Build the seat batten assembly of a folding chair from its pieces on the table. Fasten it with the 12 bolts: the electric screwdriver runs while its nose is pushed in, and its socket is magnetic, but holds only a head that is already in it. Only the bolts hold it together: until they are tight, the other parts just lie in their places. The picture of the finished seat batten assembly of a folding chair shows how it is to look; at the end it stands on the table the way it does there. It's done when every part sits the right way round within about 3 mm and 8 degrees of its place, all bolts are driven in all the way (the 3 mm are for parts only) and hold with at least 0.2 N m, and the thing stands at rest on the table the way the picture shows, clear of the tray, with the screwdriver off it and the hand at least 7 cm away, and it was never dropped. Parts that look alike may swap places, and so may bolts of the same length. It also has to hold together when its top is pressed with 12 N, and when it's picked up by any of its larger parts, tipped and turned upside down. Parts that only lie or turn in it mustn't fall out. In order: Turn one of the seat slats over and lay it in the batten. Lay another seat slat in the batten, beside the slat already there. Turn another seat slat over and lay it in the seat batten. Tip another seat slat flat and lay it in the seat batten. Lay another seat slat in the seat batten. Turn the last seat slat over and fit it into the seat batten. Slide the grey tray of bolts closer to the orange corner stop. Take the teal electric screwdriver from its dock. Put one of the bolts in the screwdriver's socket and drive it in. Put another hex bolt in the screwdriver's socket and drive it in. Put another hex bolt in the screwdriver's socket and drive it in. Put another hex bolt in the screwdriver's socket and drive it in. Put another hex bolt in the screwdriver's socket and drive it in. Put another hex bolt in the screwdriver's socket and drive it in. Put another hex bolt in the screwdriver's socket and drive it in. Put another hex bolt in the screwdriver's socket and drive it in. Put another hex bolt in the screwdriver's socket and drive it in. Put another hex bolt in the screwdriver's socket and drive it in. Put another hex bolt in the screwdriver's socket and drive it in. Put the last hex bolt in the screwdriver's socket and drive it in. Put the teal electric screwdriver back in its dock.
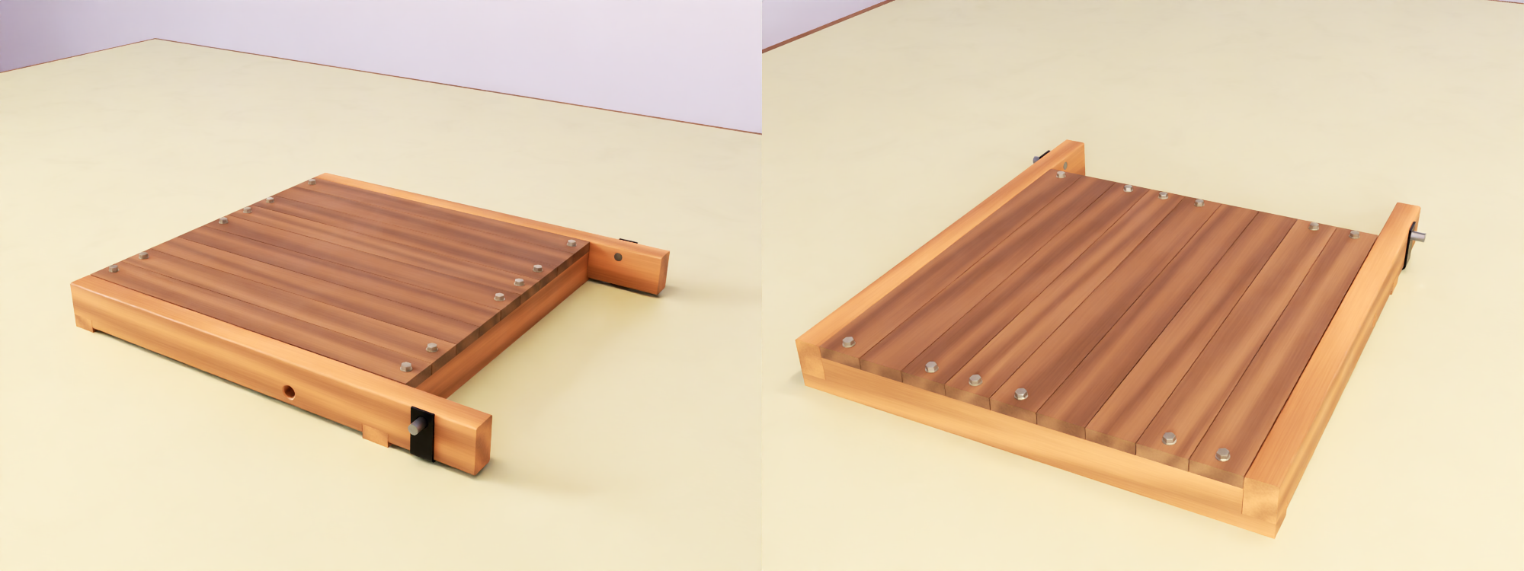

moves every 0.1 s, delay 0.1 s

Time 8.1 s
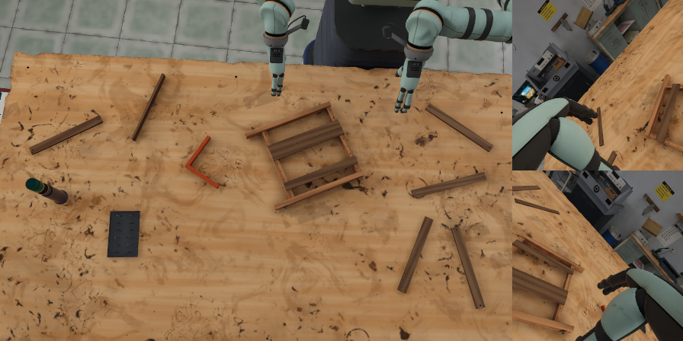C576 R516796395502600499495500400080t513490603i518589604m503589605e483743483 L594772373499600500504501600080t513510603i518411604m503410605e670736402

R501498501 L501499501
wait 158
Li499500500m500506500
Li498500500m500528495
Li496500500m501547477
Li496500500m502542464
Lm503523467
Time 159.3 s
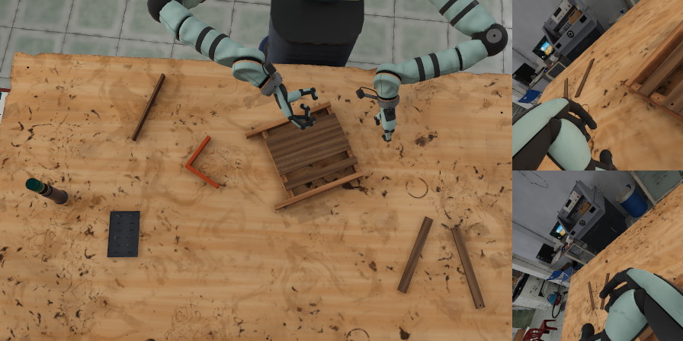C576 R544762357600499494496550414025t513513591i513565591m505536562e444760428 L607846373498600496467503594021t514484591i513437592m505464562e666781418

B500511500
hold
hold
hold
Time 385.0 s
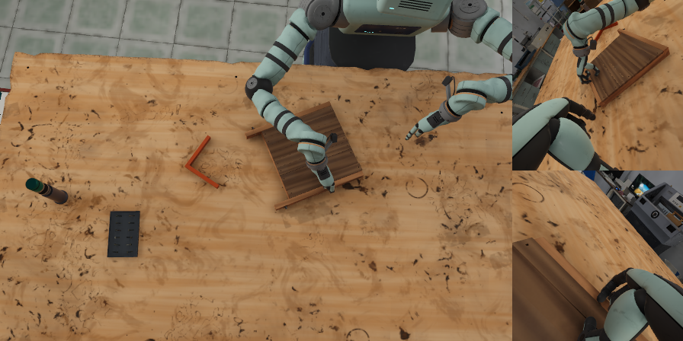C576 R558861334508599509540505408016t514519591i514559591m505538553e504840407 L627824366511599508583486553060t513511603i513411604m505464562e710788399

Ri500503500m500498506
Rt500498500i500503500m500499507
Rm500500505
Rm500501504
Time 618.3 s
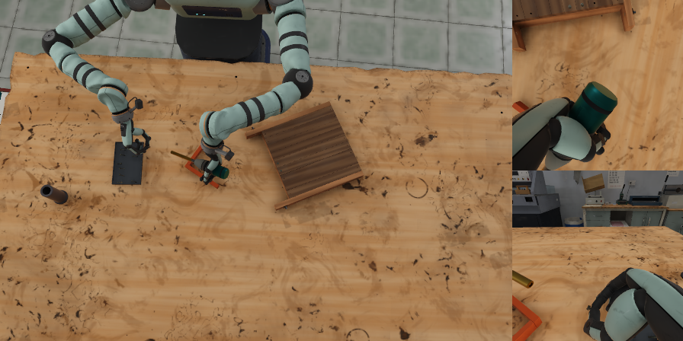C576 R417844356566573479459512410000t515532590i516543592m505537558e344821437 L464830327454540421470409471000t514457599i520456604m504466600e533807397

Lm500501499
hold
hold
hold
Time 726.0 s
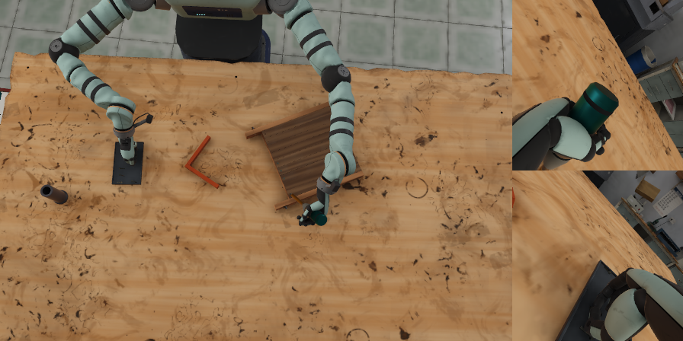C576 R400868356502600500490500400000t514533590i516544592m506536559e349827432 L535829298415514450454433559000t514456599i520456604m504466600e567820409

L488488517486500491500e516510514
L487489518486500491500
L487490519486500491500
L486493520485501491500m500501500
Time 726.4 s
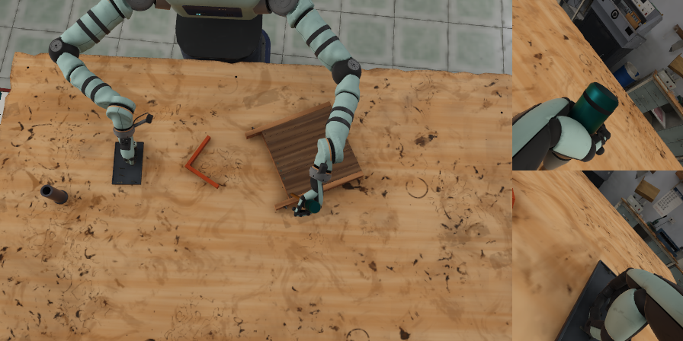C576 R400868356502600500490500400000t514533591i516544592m506536559e349827432 L530824305417515446446454570000t514456599i520456604m504466599e575822416

L486494520485501491500
L486496520486501491500m500501499
L487498519487500492500
L490497515489500494500
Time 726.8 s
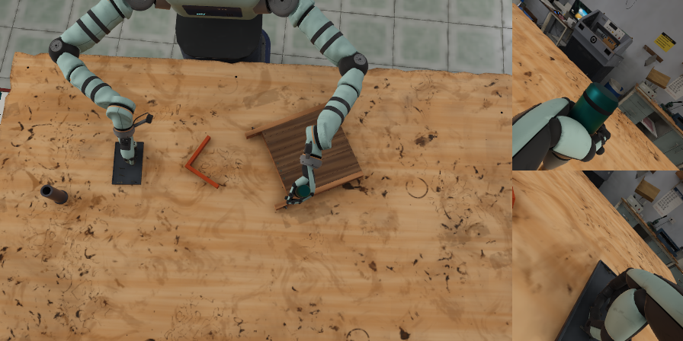C576 R400868356502600500490500400000t514533591i516544592m506536559e349827432 L524822313419515444442478578000t514456599i520456604m504466600e580827421

L493497511493501496500
L496498508496501497500
L497498505
Lm500501500
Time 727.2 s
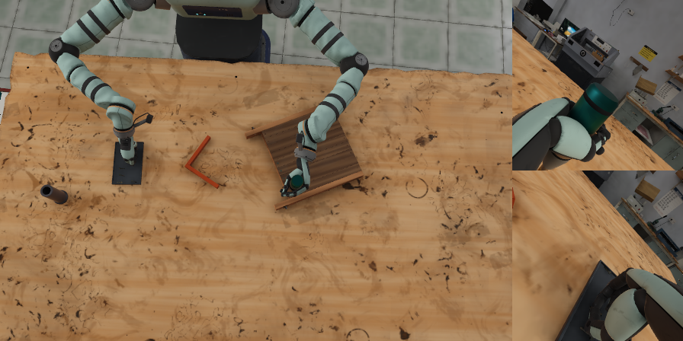C576 R400868356502600500490500400000t514533591i516544592m506536559e349827432 L522822317419514442441489580000t514456599i520456604m504466599e580830423

Rt501502499
hold
L500498502
hold
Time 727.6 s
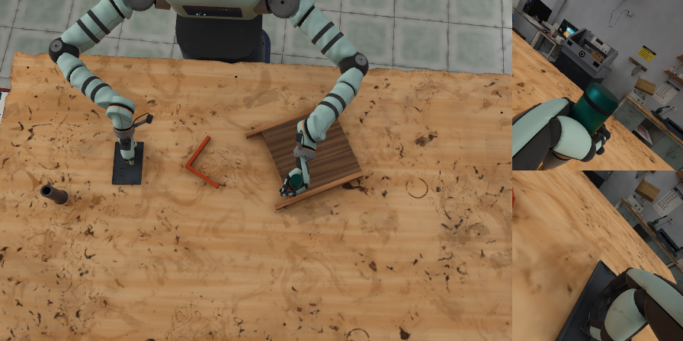C576 R400868356502600500490500400000t515533591i516544592m506536559e349827432 L522822317419514443441489580000t514456599i520456604m504466600e580830423

hold
Lm500502499
hold
hold
hold
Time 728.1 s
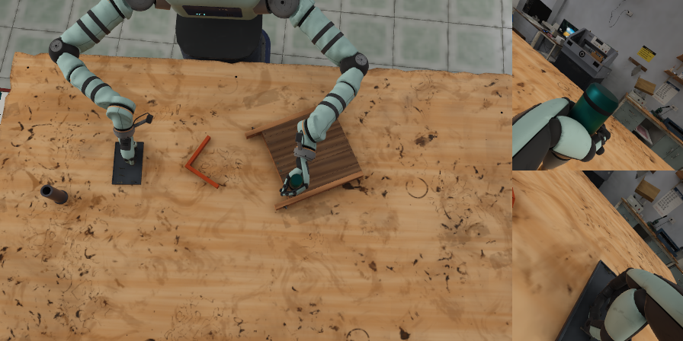C576 R400868356502600500490500400000t515533591i516544592m506536559e349827432 L522822317419514443441489580000t514456599i520456604m504466600e580830423

hold
hold
hold
hold
Rt500501499
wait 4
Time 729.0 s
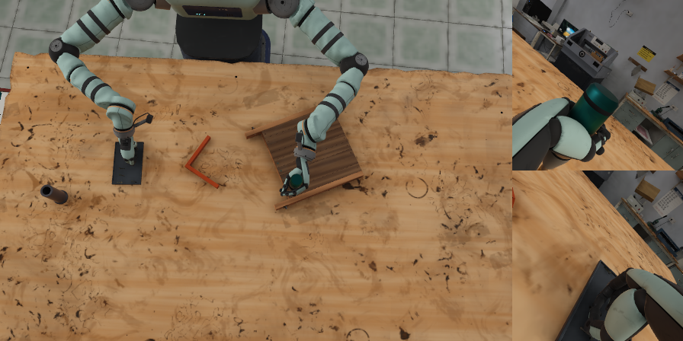C576 R400868356502600500490500400000t515533590i516544592m506536559e349827432 L522822317419514443441489580000t514456599i520456604m504466600e580830423

hold
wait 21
R500497501 L500499501
R500495501 L500501501
R500493501500498501500 L499502502
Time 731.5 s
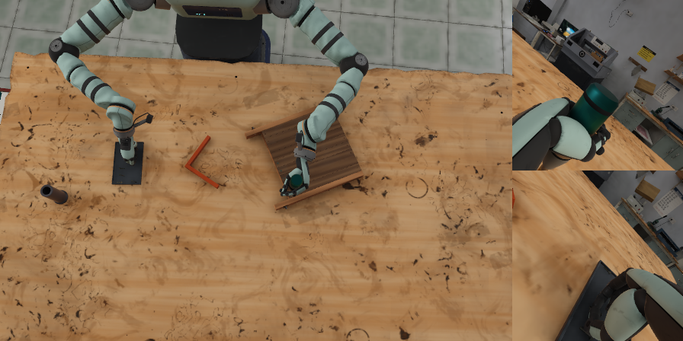C576 R400867356502600500491500400000t515533590i516544592m506536559e349826432 L522823317419514443441490580000t514456599i520456604m504466600e580830423

R499492501500494501500 L500503502
R499494500500490500500 L500504501
R499496499500486499500 L500504500
R498498499500483499500
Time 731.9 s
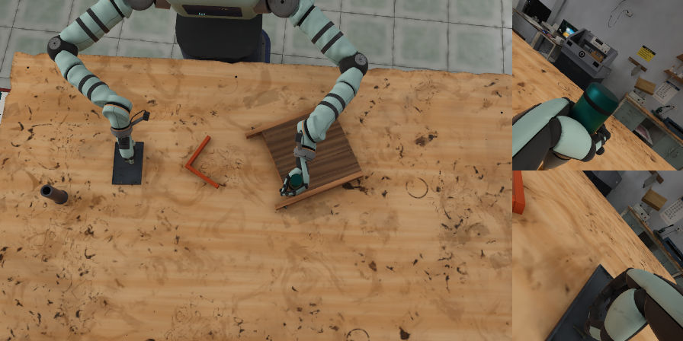C576 R399865355502600500505500400000t515533590i516544592m506536559e348825433 L522824317419514443441490580000t514456599i520456604m504466600e580831423

R498499500500481500500
R498498500499481500500 L500503501
R498498499500481500500 L500503501500499501500
R499498499500481500500
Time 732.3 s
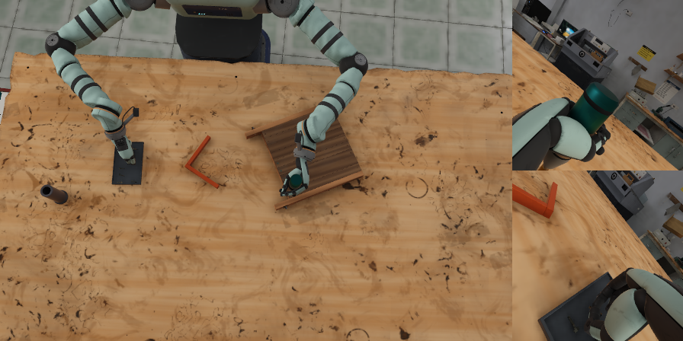C576 R398865355502600500534500406000t515533590i516544592m506536559e346826435 L521824317420514442441490580000t515456599i520456604m504466600e580831423

R498498499500481500500
R498498500500481500500 L500503501
R498498500500482500500
R498499499500482500500
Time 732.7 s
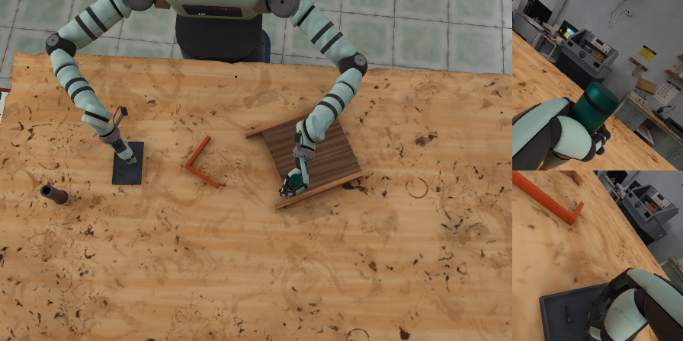C576 R397865354502600501559499419000t515533590i516544591m506536559e346827435 L521824317420515442441490580000t515456599i520456604m504466600e580831423

R498499499500481500500
R499498499500481500500 L501503500
R499498499500481500500
R498499499500481500500
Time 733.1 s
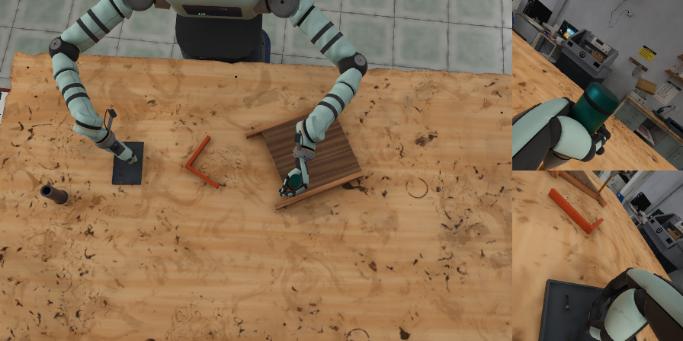C576 R396865353502600501582499443000t515533590i516544591m506536559e349829432 L521824317420515442441490580000t515456599i520456604m504466600e580831423

R498499499500481500500
R499498500500482500500 L501503501
R499498499500482500500
R498498499500481501500
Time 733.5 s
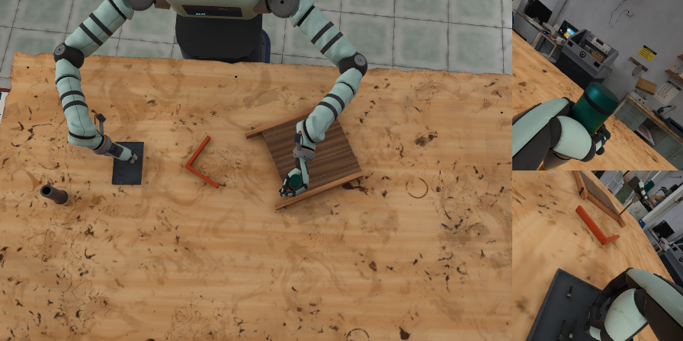C576 R396865352502600501594498466000t515533590i516544591m506536559e353830427 L521825317420515442441490580000t515456599i520456604m504466600e580831423

R498499499500482501500 L500504500
R499500499500484500500
R500503500500489500500 L501503501
R500505501500495501500
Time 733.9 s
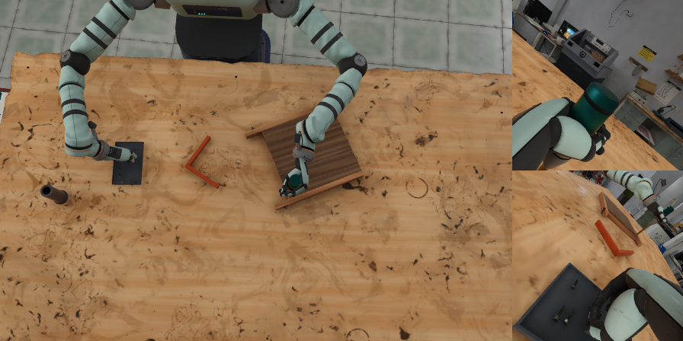C576 R395866352502600502599498489000t515533590i516544591m506536559e358830423 L521825317420515442441490580000t515456599i520456604m504466600e580832423

R500505501500498501500
R500503501 L500503501
Rt500501500i500499500 L500504500
Rt500499500i500501500
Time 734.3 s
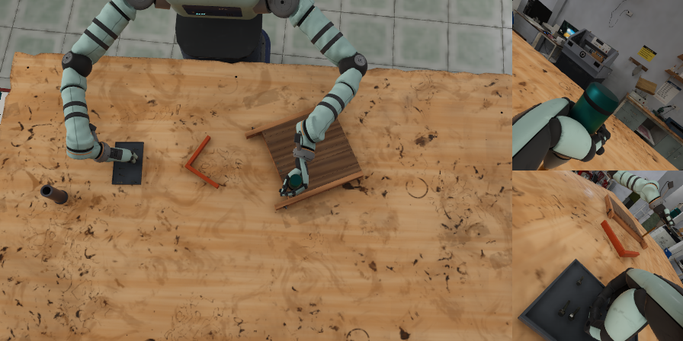C576 R395868352501600502600499491000t515533590i516544592m506536559e359831422 L521825317420515442441490580000t515456599i520456604m504466600e580832423

Rt500498500i500502500
Rt500497500i500503500 Lm500502498
Rt500493500i499508500m500500501
Rt500495500m500500503 Lm500502499
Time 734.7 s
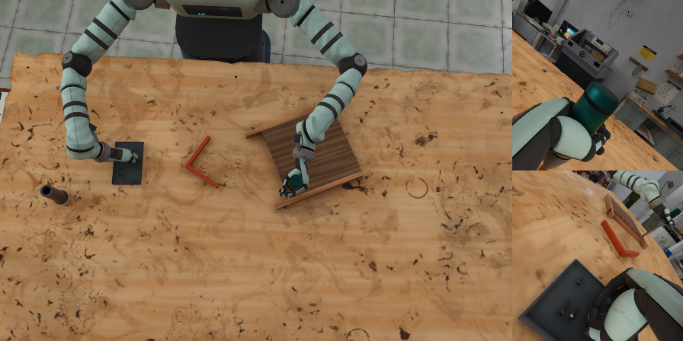C576 R395868352501600502600499491000t515530590i516548591m506536559e359831422 L521825317420515442441490580000t515456599i520456604m504467599e580832423

Lm500501500
hold
Rm500500501
R500498501 Lm500502499
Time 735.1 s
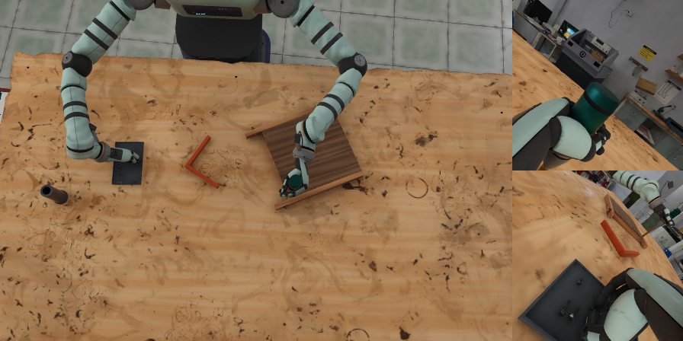C576 R395868352501600502600499491005t515527590i515552591m506536562e358831423 L521825317420515442441490580000t515456599i520456604m504466600e580832423

R500495501 L501503501
R500492501500501500500
R501489501500503500500
R501487501500506500500
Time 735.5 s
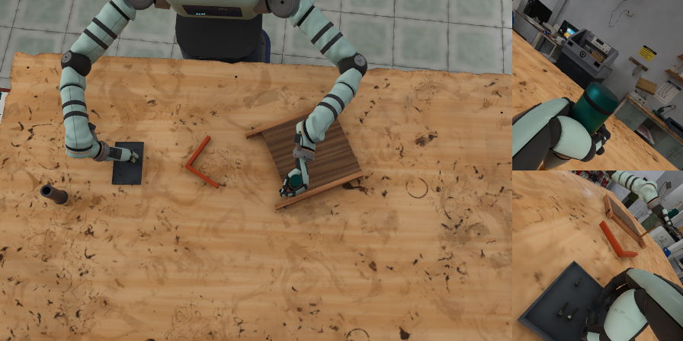C576 R395865352501600502599499488005t515526590i515552591m506536562e358830423 L521825317420515442441490580000t515456599i520456604m504466600e580832423

R500488501500510500500
R500490501500513499500
R501492501500516499500 L500503501
R500494501500518500500
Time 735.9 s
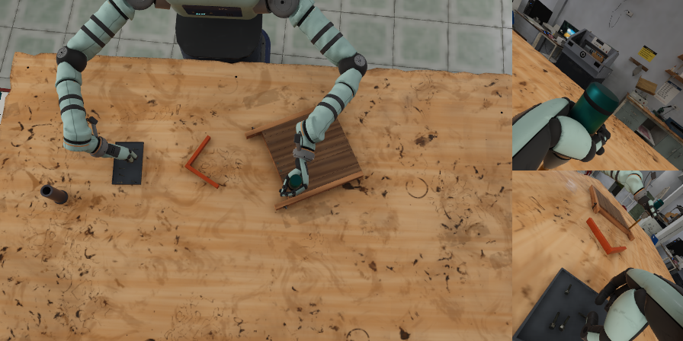C576 R395861352502600502595499469005t515526590i515552591m506536562e354828426 L521825317420515442440490580000t515457599i520456604m504467599e580832423

R500495501500518500500 L501503500
R500495502500518500500
R500495502500518500500
R500494501500519500500
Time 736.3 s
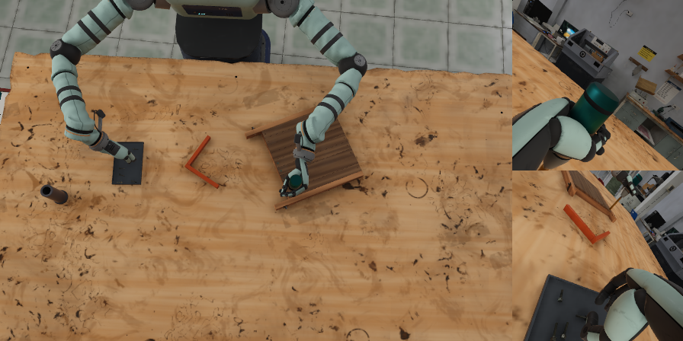C576 R394859353502600501583499444005t515526590i515552591m506536562e349826431 L521825317420515442441490580000t515457599i520456604m504467599e580832423

R500494501500519500500 Lm500501499
R500494501499518500500
R500495501499518500500
R501495501500518500500
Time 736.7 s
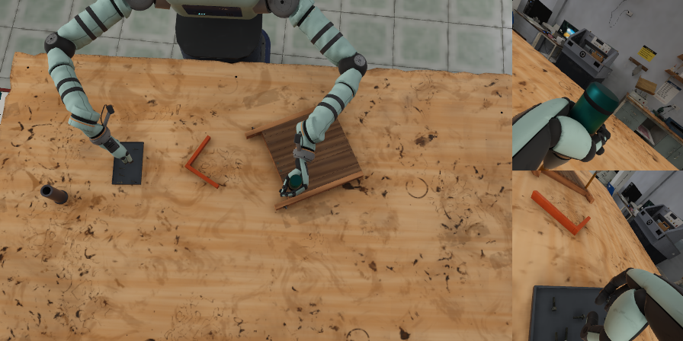C576 R394857353502600500563499422005t515526590i515552591m506536562e346823435 L521825317420515442441490580000t515457599i520456604m504466599e580832423

R501494501500518500500
R500494501500519500500
R500495502500519500500
R500495502500518499500
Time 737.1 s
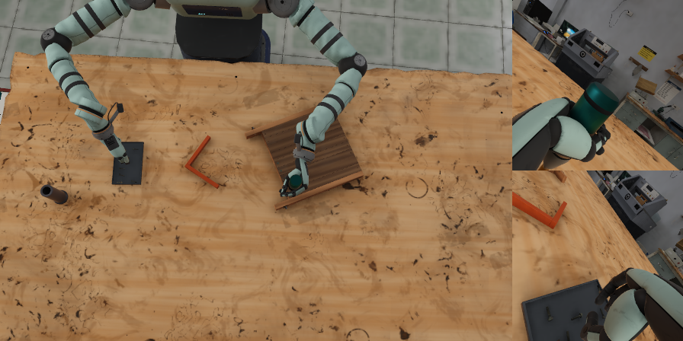C576 R394855354502600500538499408005t515526590i515552591m506536562e345820436 L521825317420515442441490580000t515457599i520456604m504466599e580832423

R499497503500518499500
R499498503500518499500 Lm500501500
R499498503499518499500
R499499503499519498500
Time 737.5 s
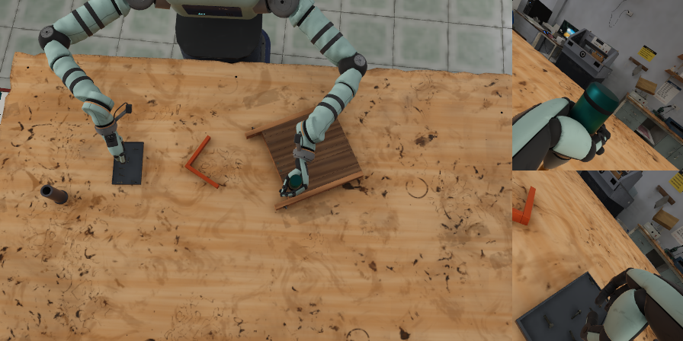C576 R393855355504600499511498401005t515526590i515552591m506536562e344818436 L521825317420515442441490580000t515457599i520456604m504466600e580832423

R499500502499519497500
R499500501499518497500
R500501501499518497500 Lm500502499
R501501502499518497500
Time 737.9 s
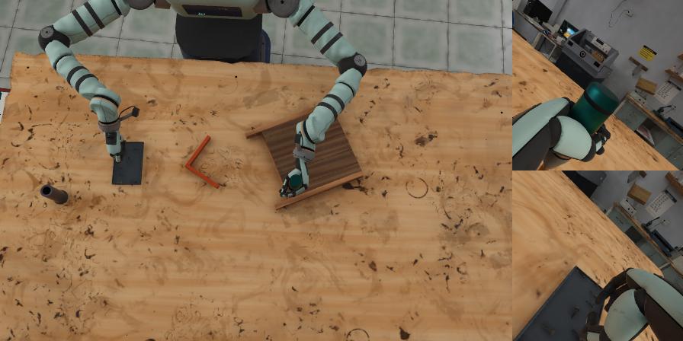C576 R393856356508600496482497402005t515526590i515552591m506536562e345817435 L521825317420515442441490580000t515457599i520456604m504466600e580832423

R500501502498518498500
R500501501498518498500
R500501501499518497500
R500501501499518497500
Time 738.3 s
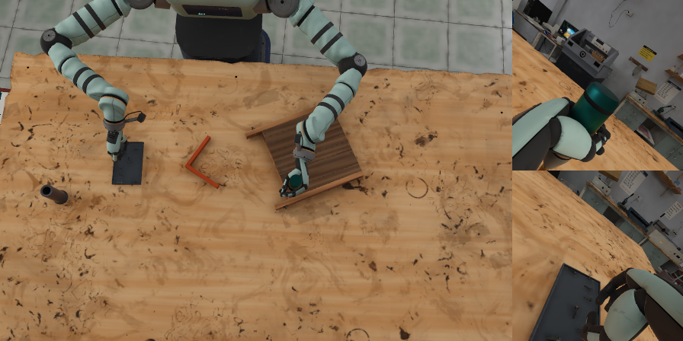C576 R393857356510599491456496410005t515526590i515552591m506536562e347818433 L522825317420515442441490580000t515457599i520456604m504466600e580832423

R500501501499519497500
R501502501499519498500
R501501501499518498500
R500501502499518497500
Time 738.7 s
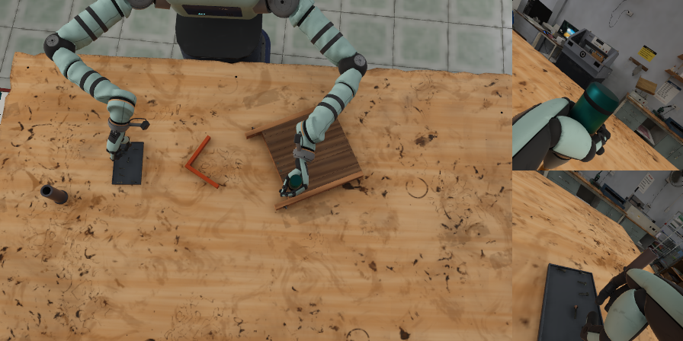C576 R393858356511598486432497427005t515526590i515552591m506536562e350818429 L522825317420515442441490580000t515457599i520456604m504466600e580832423

R500501502498518497500 L500503501
R500501502498517498500
R500501502499515498500
R500501501500512498500
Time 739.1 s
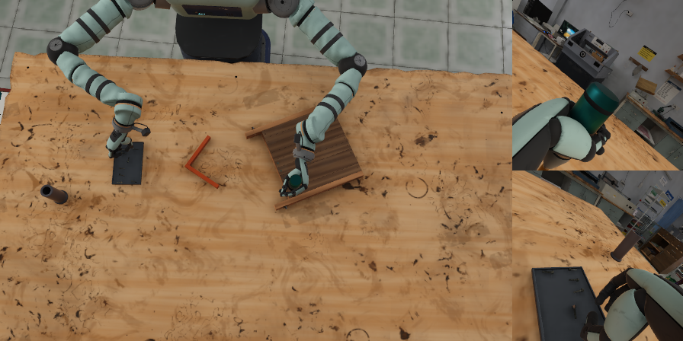C576 R394859357511598481415499447005t515526590i515552591m506536562e353818426 L521825317420515442441490580000t515457599i520456604m504466600e580832423

R500500501500507499500
R500499501500504500500
hold
R501499500
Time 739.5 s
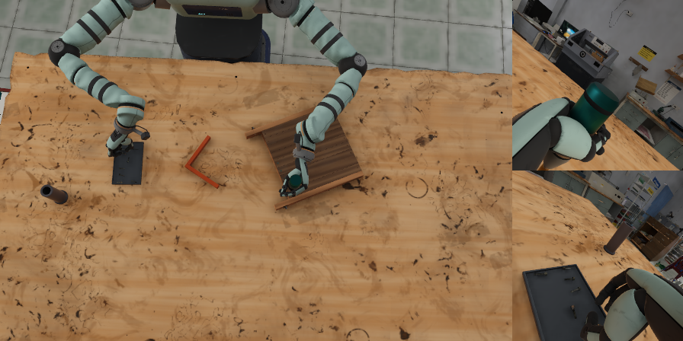C576 R393859357510598480411500454005t515526590i515552591m506536562e354817425 L521825317420515442441490580000t515457599i520456604m504466600e580832423

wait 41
Lt505491496i497510496m500501500
L501500500t499500500i500501500m500501500
L501498500t500501500i500499500m500499500
L500497501t500501500i500500499m500498500
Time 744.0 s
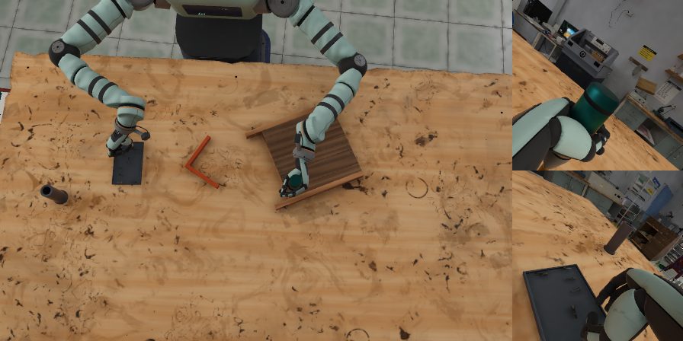C576 R393859357510598481411500454005t515526590i515552591m506536562e354817424 L522825317420515442441490580000t514458600i520453605m504466600e580831423

Lt500502500i500499499m500497500
L500499501t500503500i500499499m500496500
L500499501500500499500t499511503i500496500m500486503
L501500501501500496500t498517505i500495500m501482505
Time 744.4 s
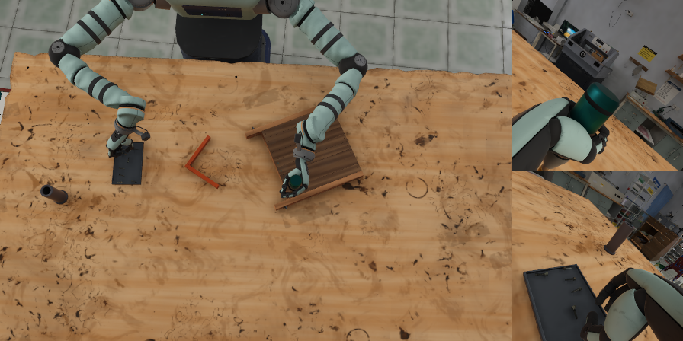C576 R394859357510598481411500454005t515526590i515552591m506536562e354817425 L521824317420514442441490580000t515459599i520451604m504463599e580831423

L501501502502500492500t498519506i500495501m501486505
L501501502504500488500t499509503i500499501m501494503
L501501502504500487500t500501501
L501500502503500490500
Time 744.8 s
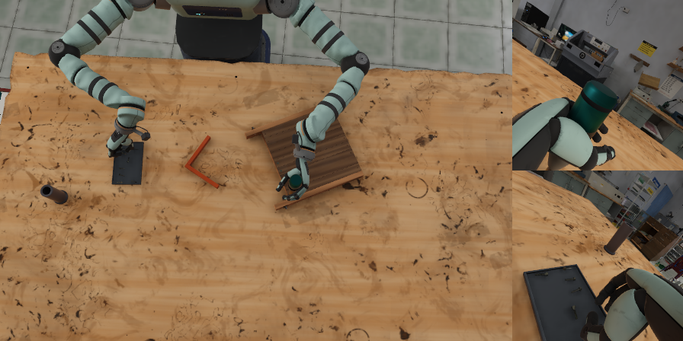C576 R394859357510598480411500454005t515526590i515552591m506536562e354817425 L522826317423528443439495579016t513476605i520446606m505447605e581825422

L501499501502500494500
hold
L500499501
hold
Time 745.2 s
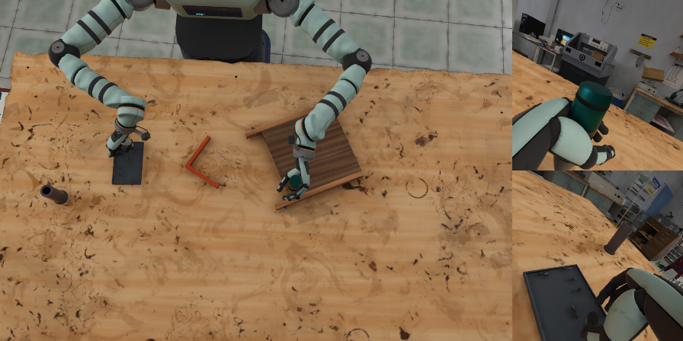C576 R394859357510598481411500454005t515526590i515552591m506536562e354817425 L523826317425535444439498579014t513474605i520447606m505447605e581823422

Lt500495500i500506500m500505500
hold
Lt500497500m500505500
Lt500501500i500499499m500505500
L501498499502500502500m500505500
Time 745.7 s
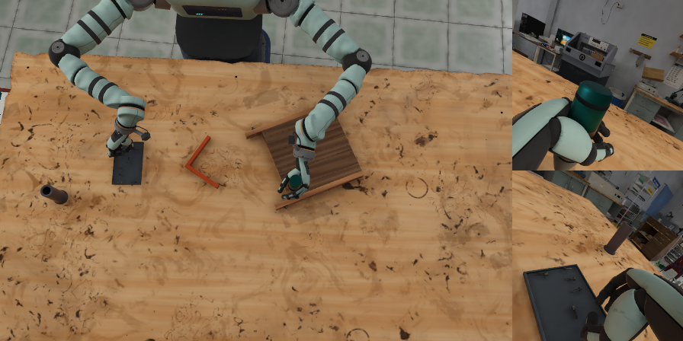C576 R394859357510598481411500454005t515526590i515552591m506536562e354817425 L523826317425535444439498579006t513471605i520452606m505453605e581823422

L504498495505500504500t500499500i500501500m500503500
L508499491509500506500t501487496i499508498m500503497
L511501487513500509500t502476490i497514495m499508494
L512502485514500511500t504471485i496516493m499511493
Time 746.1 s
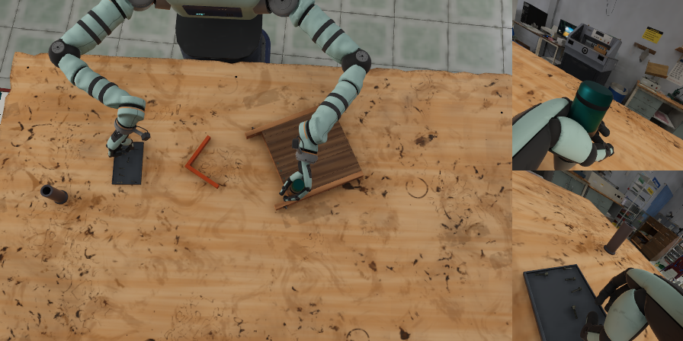C576 R394859357510598481411500454005t515526590i515552591m506536562e354817425 L525827314422535447440485578000t513466603i520454605m505458603e579820419

L512503485515500511500t503478488m499509495
L512505485515500511500t503481490i499513494
L511506485515500511500t503482491i501515493
L511506487514499510500t502482491
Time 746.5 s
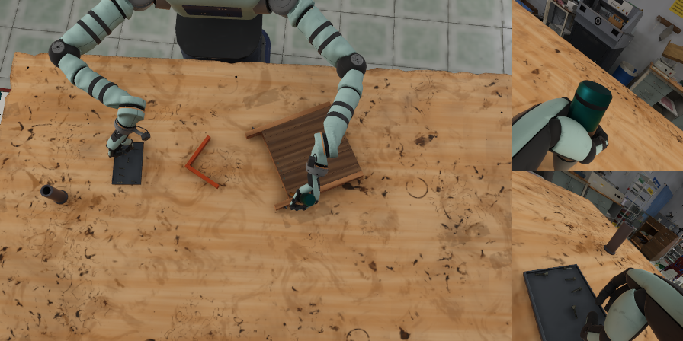C576 R394860357510598481411500454005t515526590i515552591m506536562e354817425 L530829306416532456445457572000t514460601i519456604m504463601e572818413

L510505489512499509500i496513494
L507501493509500506500
L504495497504500503500
L503485499i497514493
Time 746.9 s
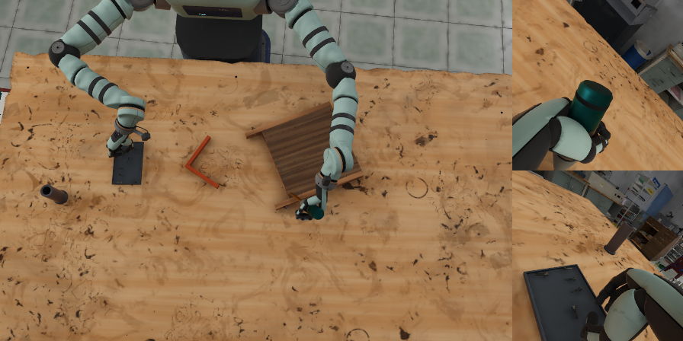C576 R394860357510598481411500454005t515526590i515552591m506536562e354817425 L534831301412529461452439563000t514460601i519456604m504464600e565816408

L502473500i497515493
L500468502t501483491
L499469503
L499477502i496513494
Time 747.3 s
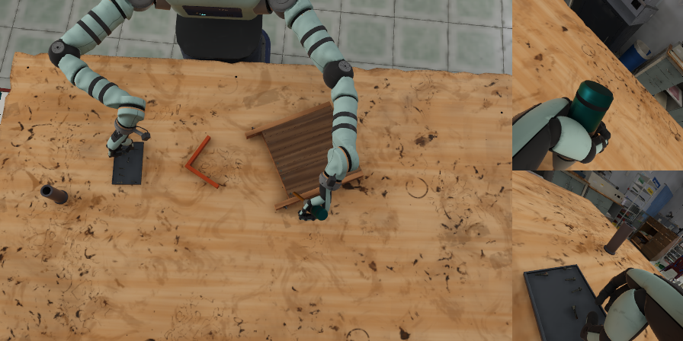C576 R394859357510598481411500454005t515526590i515552591m506536562e354817425 L535820301412528461452439563000t514460601i521457604m504464600e563809406

hold
hold
L500498503t501483492i497515493
Lt501484492
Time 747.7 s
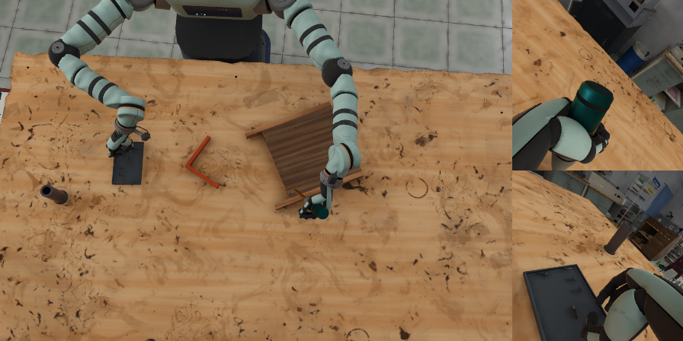C576 R394860357510598481411500454005t515526590i515552591m506536562e354817425 L535817300413528461452439563000t513460601i518456604m504464600e562808406

hold
Li495513494
Li495512495
Li494510495
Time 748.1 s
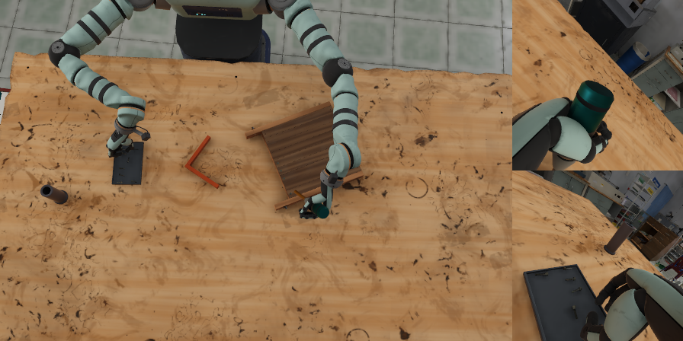C576 R394859357510598481411500454005t515526590i515552591m506536562e354817425 L535817301413528461452439563000t514460601i523458603m504464600e562808406

L499498503501500499500
L496498505502499500500i496514493
L492497508502497501500t501485493i499518491
L487496514504495502500t500485493
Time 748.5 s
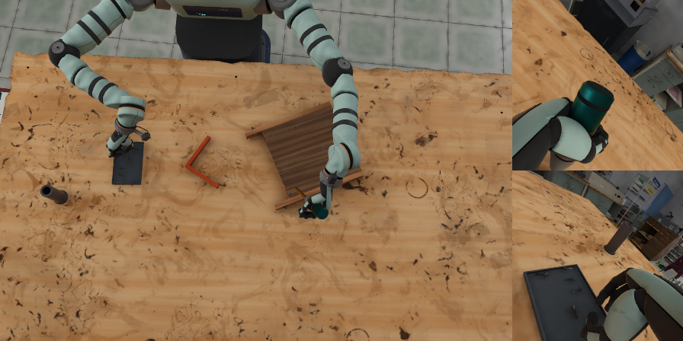C576 R394860357510598481411500454005t515526590i515552591m506536562e354817425 L534817301413529460451438561000t513460601i517455604m504464600e564808407

L482495520507493503500i498516492
L475495526509491504500
L469494530511489505500
L468494530512488505500
